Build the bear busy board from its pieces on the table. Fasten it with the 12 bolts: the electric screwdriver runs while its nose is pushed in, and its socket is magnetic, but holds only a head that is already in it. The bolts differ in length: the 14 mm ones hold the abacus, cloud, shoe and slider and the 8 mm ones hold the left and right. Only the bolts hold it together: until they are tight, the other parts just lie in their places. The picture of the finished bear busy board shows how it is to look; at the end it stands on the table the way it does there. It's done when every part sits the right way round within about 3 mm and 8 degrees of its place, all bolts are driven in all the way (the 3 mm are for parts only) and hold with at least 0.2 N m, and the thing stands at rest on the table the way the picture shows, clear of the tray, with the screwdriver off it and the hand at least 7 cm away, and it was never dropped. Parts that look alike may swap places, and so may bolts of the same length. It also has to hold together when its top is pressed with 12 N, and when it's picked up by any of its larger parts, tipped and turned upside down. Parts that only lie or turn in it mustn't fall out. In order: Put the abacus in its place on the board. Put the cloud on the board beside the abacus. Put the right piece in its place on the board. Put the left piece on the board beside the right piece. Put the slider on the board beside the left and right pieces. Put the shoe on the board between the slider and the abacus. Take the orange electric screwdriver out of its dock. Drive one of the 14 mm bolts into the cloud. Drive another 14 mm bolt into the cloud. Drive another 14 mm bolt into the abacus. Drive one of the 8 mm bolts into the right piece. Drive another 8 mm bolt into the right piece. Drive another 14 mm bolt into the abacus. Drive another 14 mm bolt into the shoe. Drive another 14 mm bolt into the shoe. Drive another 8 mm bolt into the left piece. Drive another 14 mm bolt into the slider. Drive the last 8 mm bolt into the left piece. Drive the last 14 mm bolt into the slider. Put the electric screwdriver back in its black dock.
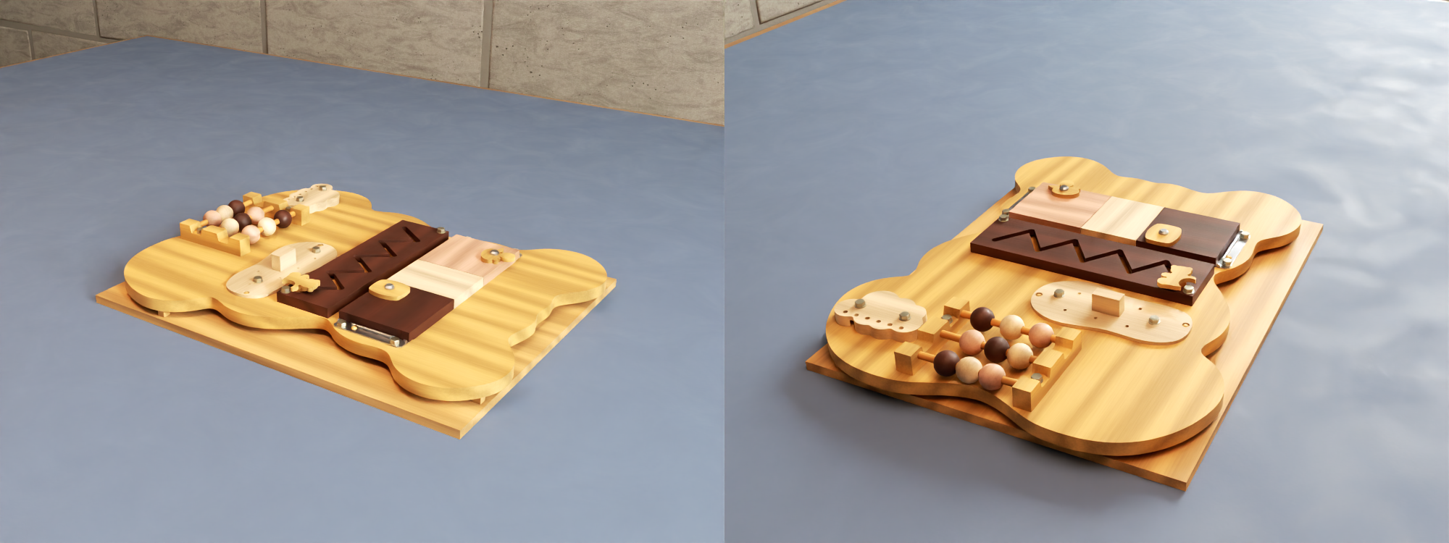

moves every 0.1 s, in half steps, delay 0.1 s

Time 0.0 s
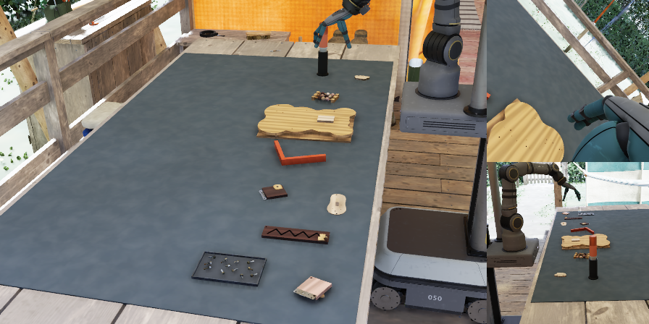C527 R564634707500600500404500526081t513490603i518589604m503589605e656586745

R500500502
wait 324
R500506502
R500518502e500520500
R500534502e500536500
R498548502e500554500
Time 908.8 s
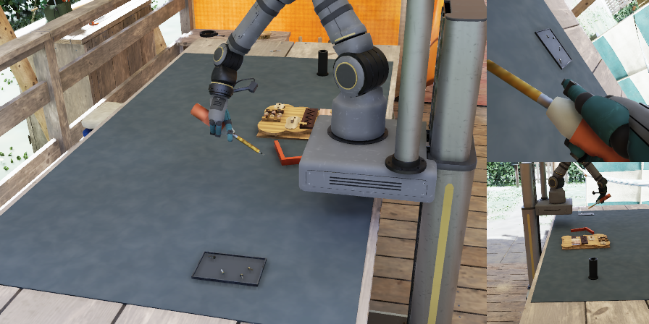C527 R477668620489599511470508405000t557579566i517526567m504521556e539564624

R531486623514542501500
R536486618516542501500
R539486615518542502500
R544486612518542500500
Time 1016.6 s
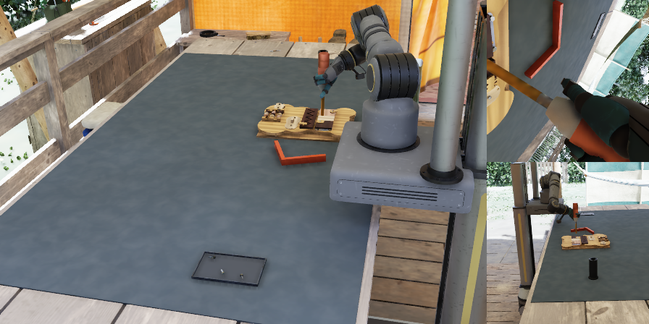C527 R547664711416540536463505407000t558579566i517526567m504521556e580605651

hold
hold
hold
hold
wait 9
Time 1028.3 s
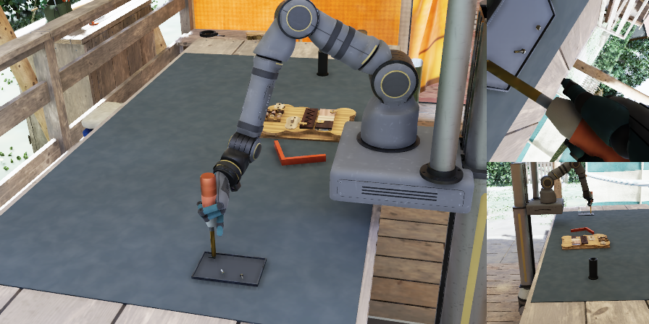C527 R466675532414540468537505407000t558579566i517526567m504521556e527583590

R502504500
R500502500500498500500
R499502496500492500500
R498500489500482500500
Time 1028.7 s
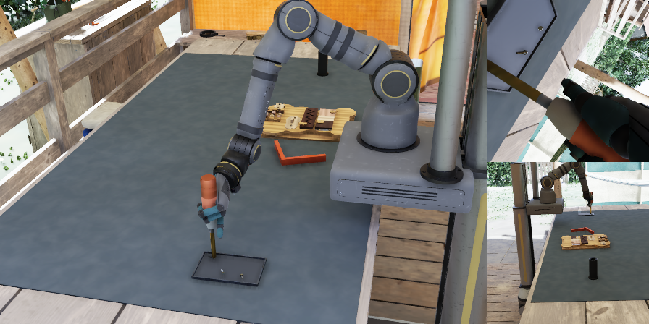C527 R466676532414540467538505408000t558579566i517526567m504521556e526584590

R496500481500474500500
R494500472500464500500
R493500468500458500500
R493500468500456500500
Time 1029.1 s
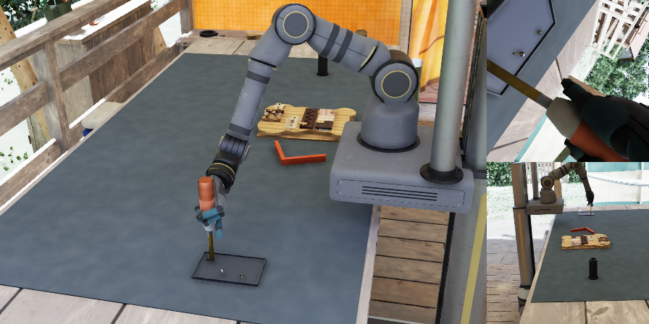C527 R465676528421540453553505416000t558579566i517526567m504521556e525586590

R495502468500456500500
R497500469500456500500
R496500471498454500500
R497500469498454502500
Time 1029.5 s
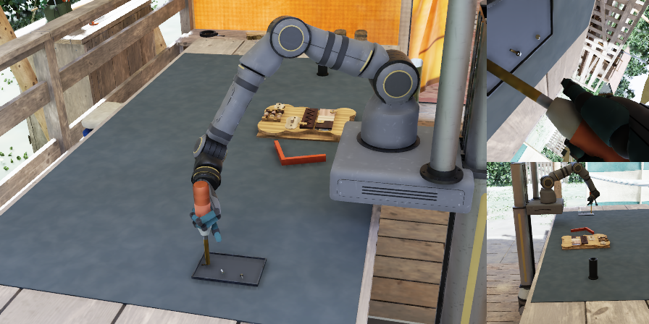C527 R465676521438540433575505434000t558579566i517526567m504521556e522592586

R497500469498456502500
R498500469500456502500
R498500471498458500500
R499500477498464500500
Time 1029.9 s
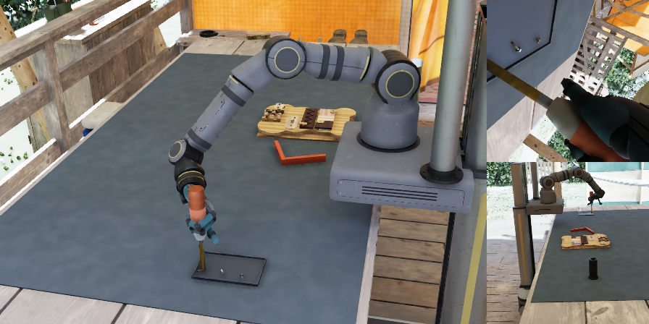C527 R465676515459540418590505458000t558579566i517526567m504521556e519602580

R497500483498474500500
R496500489498484502500
R495498493
R493498494
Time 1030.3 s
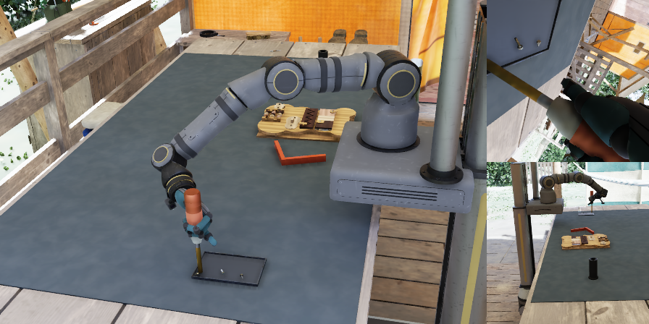C527 R465676511473541413596505472000t558579566i517526567m504521556e518613576

hold
R495496497
R496494499
hold
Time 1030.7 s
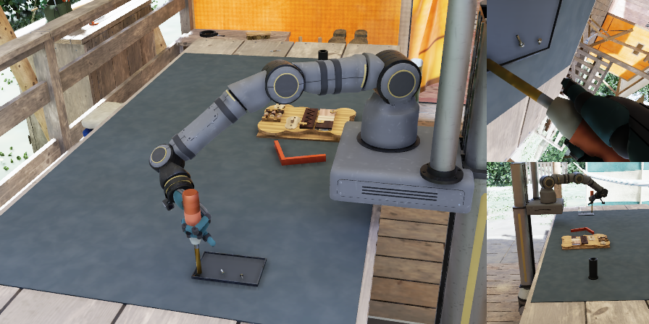C527 R465676511473541413596504473000t558579565i517526567m504521556e518615576

hold
hold
hold
hold
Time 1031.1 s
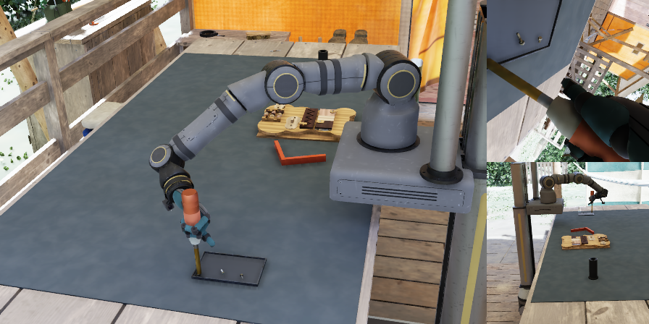C527 R464676511473540412596504472000t558579565i517526567m504521556e518615576

hold
hold
hold
hold
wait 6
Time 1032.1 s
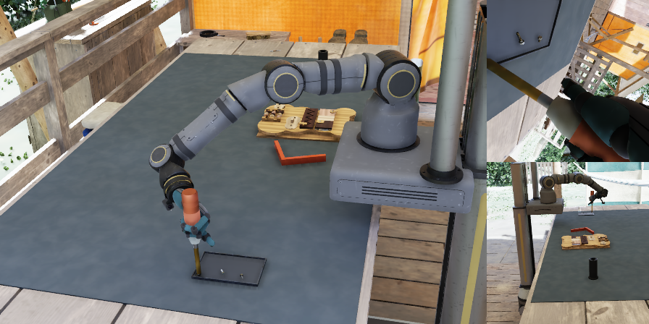C527 R464675511473540412596504472000t558579565i517526567m504521556e518615576

hold
hold
hold
hold
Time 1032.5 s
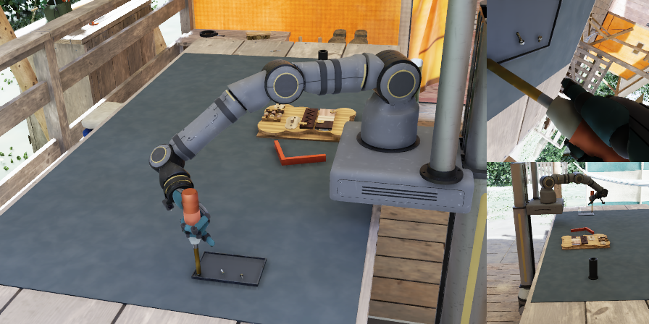C527 R464675511473540412596504472000t558579565i517526567m504521556e518615576

hold
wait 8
R502496502
R503492503
R507484504502498502500
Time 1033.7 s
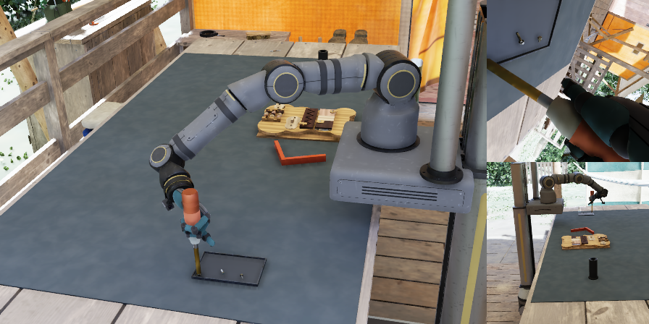C527 R464675511473540412596505472000t558579565i517526567m504521556e518615576

R512476503501496504500
R520468500502488511500
R529464498503482517500
R539462498506474522500
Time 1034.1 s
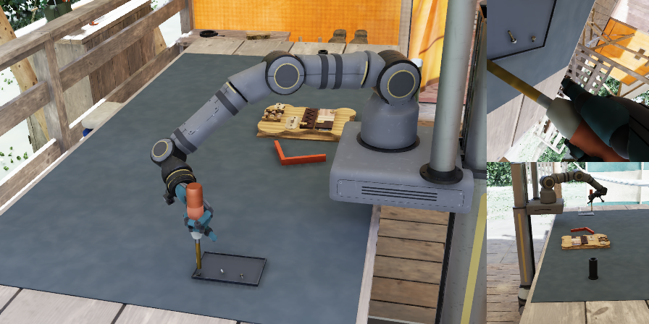C527 R467671511475539411597509476000t558579565i517526567m504521556e518609576

R546464497507470526500
R549468498508468528500
R549476498510468529500
R547484500511468527500
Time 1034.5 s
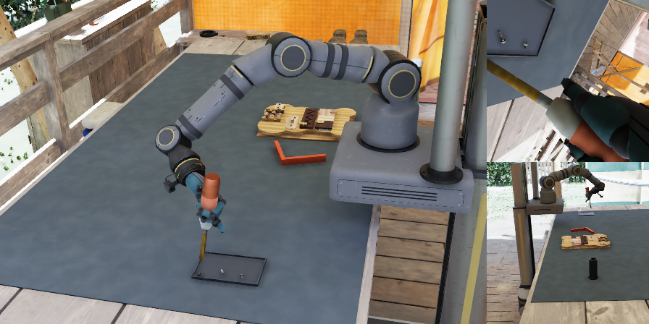C527 R475666510484539409596526494000t558579565i517526567m504521556e521599574

R545492501513468527500
R542498503513468527500
R540502503515468528500e526464473
R538504504515468526500
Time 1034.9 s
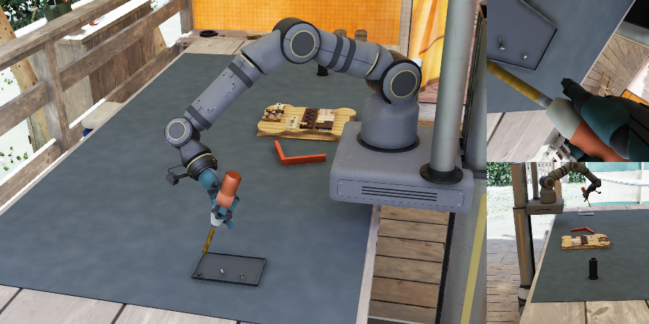C527 R483665510495543410589542515000t558579565i517526567m504521556e525590571

R535508508517468526500
R535512509517468524500
R532514511517468524500
R530516511517468524500
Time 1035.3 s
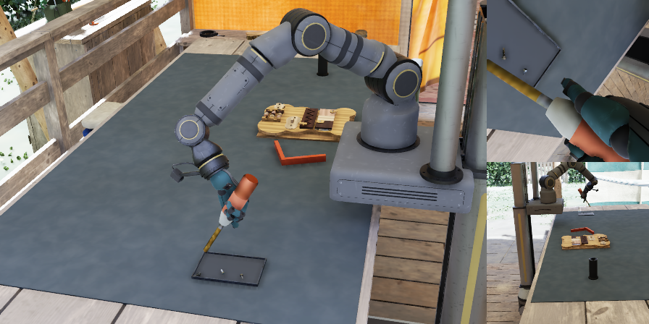C527 R490667511505552415576553537000t558579565i517526567m504521556e529585567

R526518514517468524500
R523520517517468524500
R520522521517468524500
R517522524515466526500
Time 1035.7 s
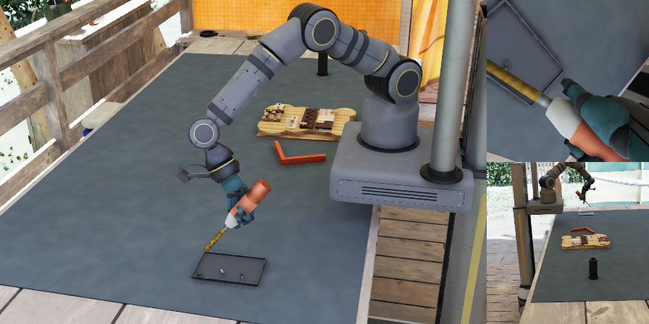C527 R495672513513561422558559556000t558579565i517526567m504521556e533581563

R515524528513466525500
R512526529513466525500
R510530531511468525500
R507534532509468526500
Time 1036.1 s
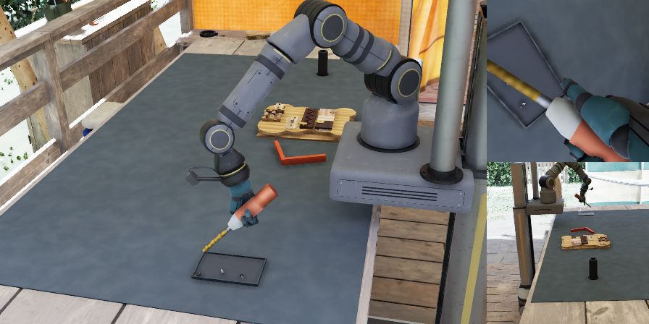C527 R498677518518570431535561571000t558579565i517526567m504521556e537579561

R505540536508468528500
R502546537508466528500
R500554537506468530500
R496558536504468529500
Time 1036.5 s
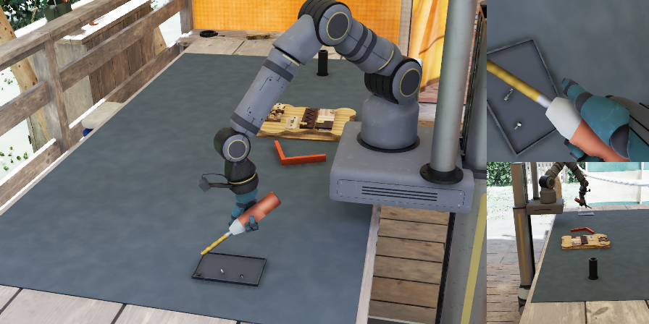C527 R499685524519576438509562578000t558579565i517526567m504521556e539577560

R494560538504468529500
R493546531503476523500
R496524520503488515500
hold
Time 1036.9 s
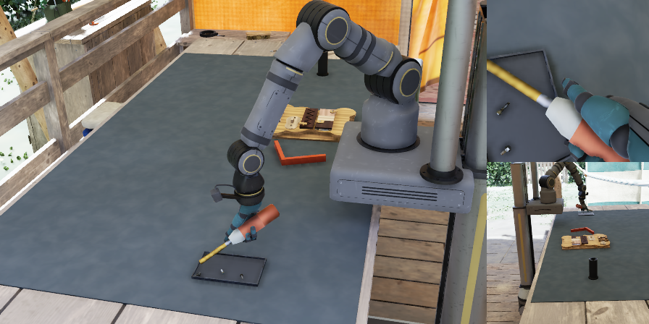C527 R498696530517580442485560578000t558579565i517526567m504521556e538579558

hold
hold
hold
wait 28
R504506493
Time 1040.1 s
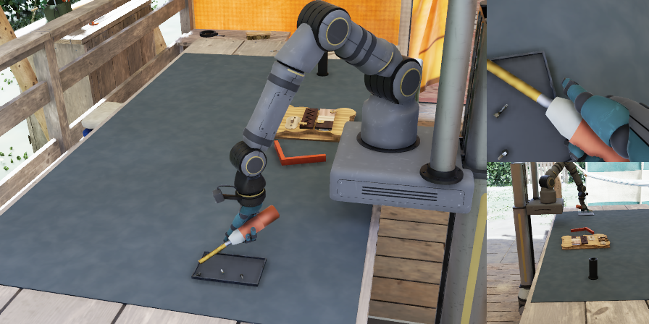C527 R498696531516580443483559579000t558579565i517526567m504521556e538579558

R509518479500502500500
R509524477
R505518487
R500510498
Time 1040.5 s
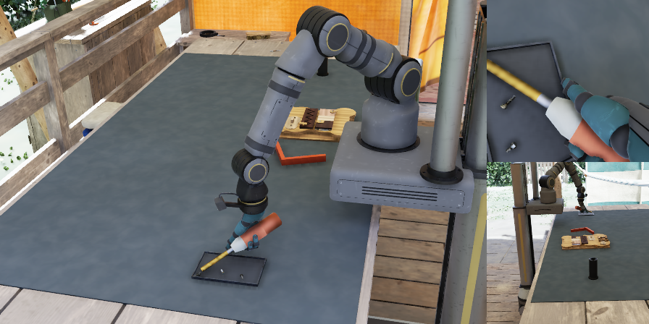C527 R499700527516580443484559579000t558579565i517526567m504521556e538581556

hold
hold
hold
R502496502502500498500
hold
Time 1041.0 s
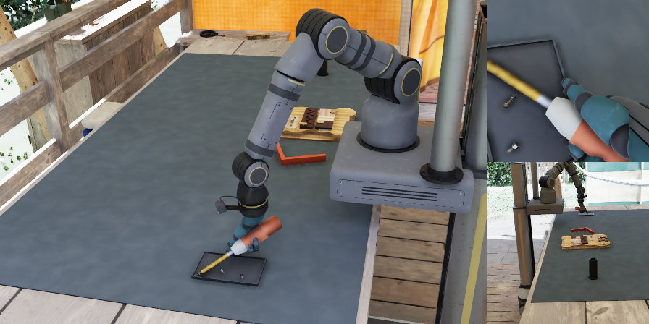C527 R499701527516580442484560579000t558579565i517526567m504521556e537583555

hold
R500498502
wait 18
R496498499
R494498499
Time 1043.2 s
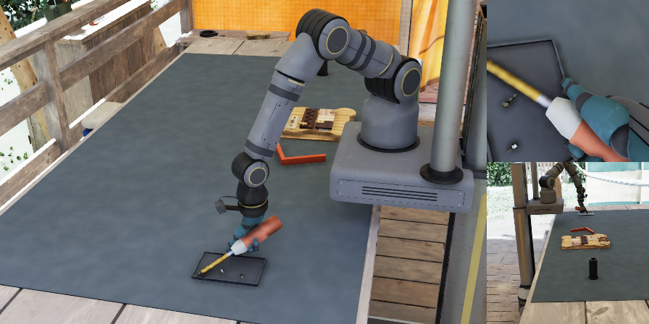C527 R499701527516581443485559579000t558579565i517526567m504521556e538583555

R494496499
R496496499
R496496501
R496498501502500500500
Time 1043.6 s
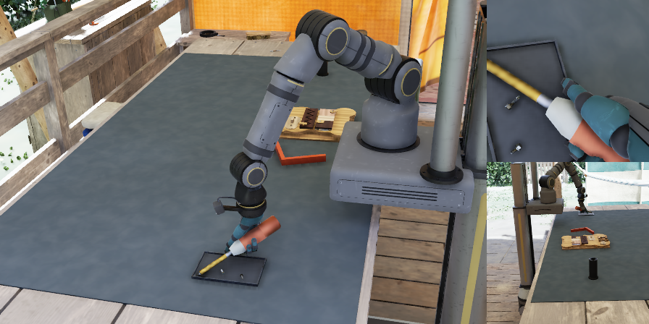C527 R498700526516581443485559579000t558579565i517526567m504521556e537583554

R497498503507496504500
R499500504513494507500
R499500506521492509500
R499500506523490509500
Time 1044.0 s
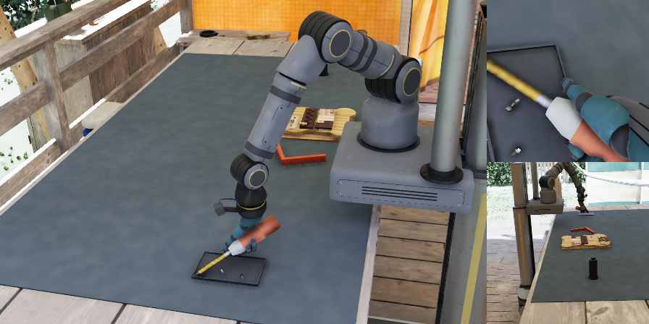C527 R498701527515584448481555582000t558579565i517526567m504521556e539584552

R496500507524490511500
R496502507524488511500
R498502508526488512500
R498500508526488512500
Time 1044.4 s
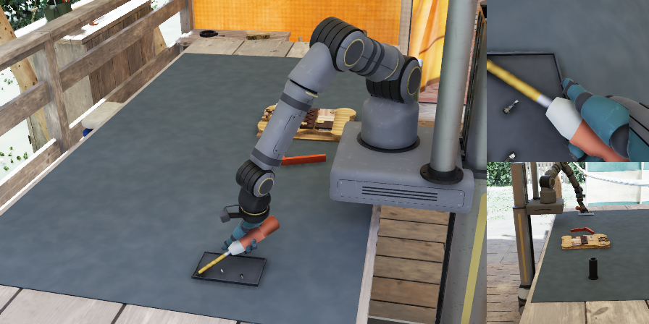C527 R497701528512591462472540587000t558579565i517526567m504521556e544585545

R499500506526490512500
R497500505524490511500
R498500508525490509500
R496500507525488509500
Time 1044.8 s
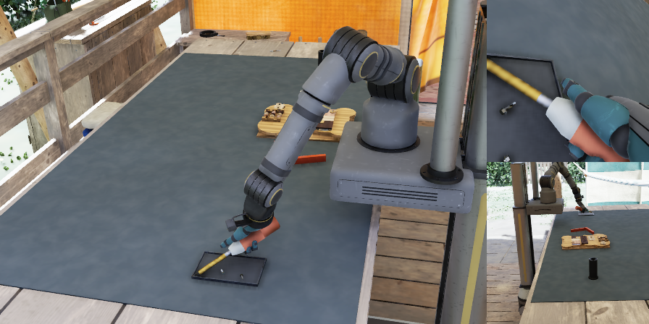C527 R497702530508597477464524590000t558579565i517526567m504521556e549589539

R496498507524488511500
R496498507524488511500
R498498508526490512500
R498498508523492509500
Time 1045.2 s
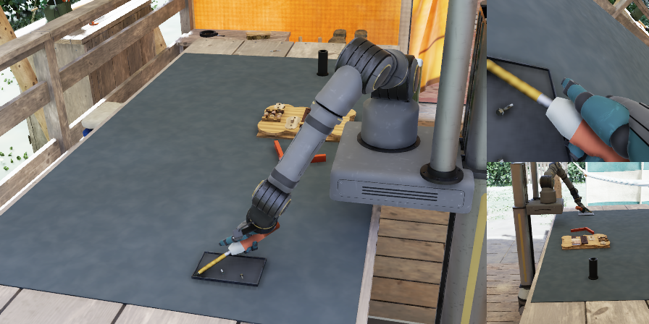C527 R496702532502600492457508590000t558579565i517526567m504521556e554593533

R499498504513494505500
hold
hold
hold
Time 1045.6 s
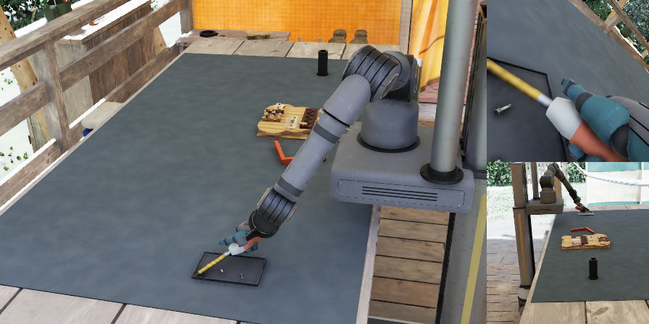C527 R496702533499600501454499589000t558579565i517526567m504521556e557596531

hold
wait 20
R499496504
R501494504
R505492505
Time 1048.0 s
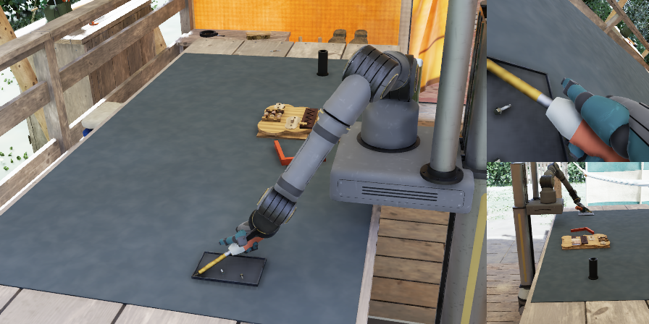C527 R496702533499600500454499589000t558579565i517526567m504521556e558596531

R507490506
R509484508
R505462503
R500432500
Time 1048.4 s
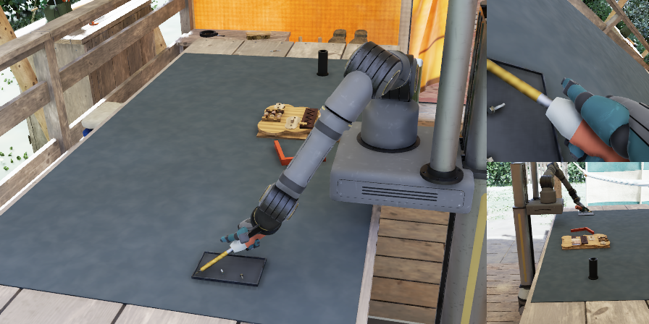C527 R497700533499600500454499589000t558579565i517526567m504521556e558594531

R497434497
R496458499
hold
hold
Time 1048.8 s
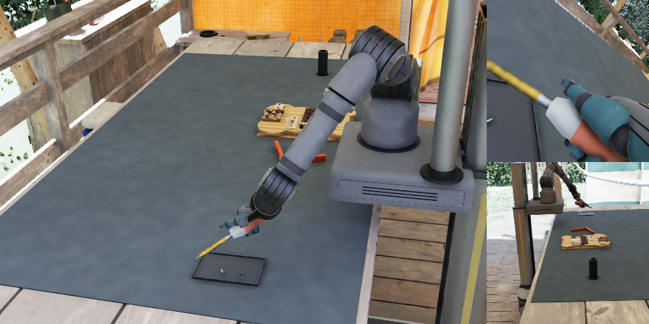C527 R497691533499600500454499589000t558579565i517526567m504521556e561587533

hold
hold
hold
hold
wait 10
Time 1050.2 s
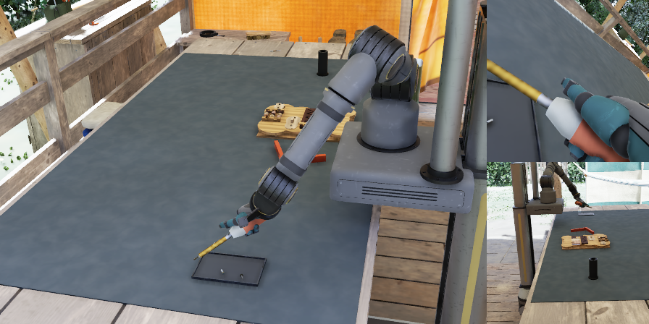C527 R497691533499600501454499589000t558579565i517526567m504521556e560587533

hold
hold
hold
hold
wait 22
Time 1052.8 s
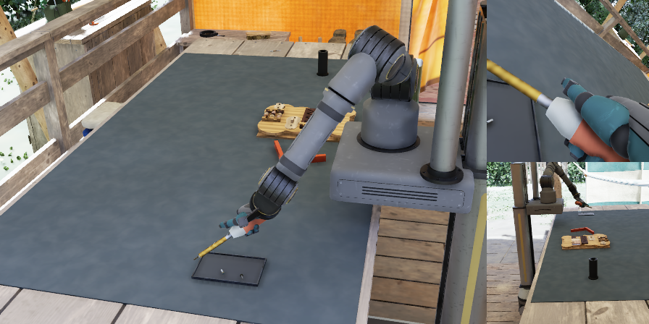C527 R497691533499600501454499589000t558579565i517526567m504521556e560587533

hold
hold
hold
hold
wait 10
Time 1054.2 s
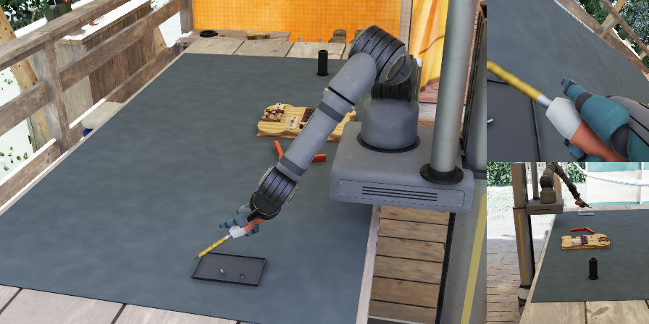C527 R497691533499600501454499589000t558579565i517526567m504521556e560587533

hold
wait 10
B500492500
B500477500
B500462500
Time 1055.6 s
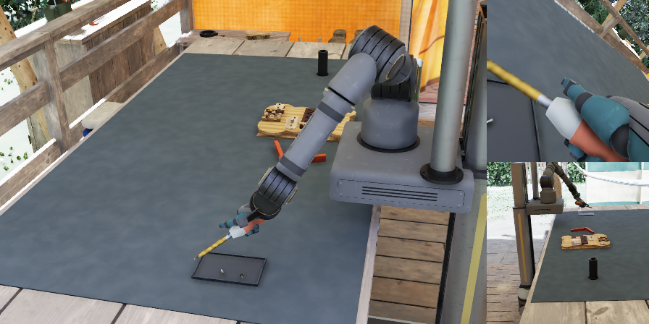C527 R497691533499600501454499589000t558579565i517526567m504521556e561587535

B500452501
B500448501
B500450501
B501459500
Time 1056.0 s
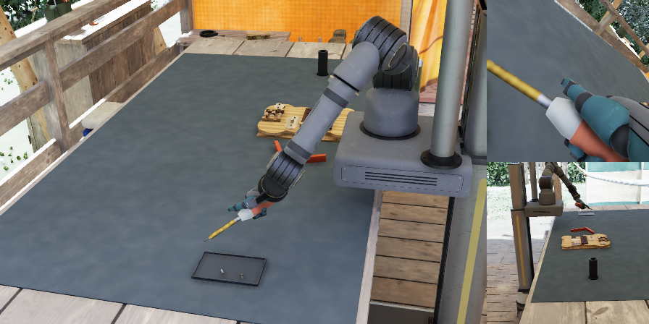C527 R502691552499600500453499588000t558579565i517526567m504521556e566587553

B501474500
hold
hold
hold
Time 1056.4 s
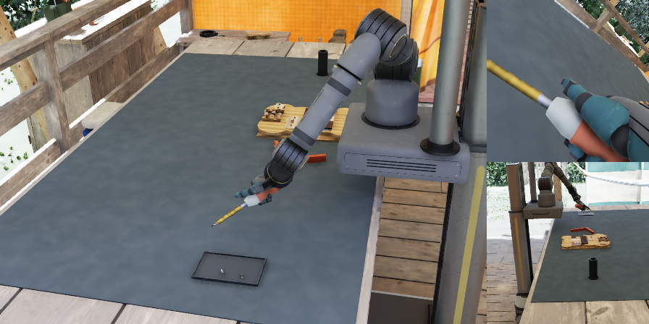C527 R505691564499600500453499588000t558579565i517526567m504521556e569587565

hold
hold
hold
hold
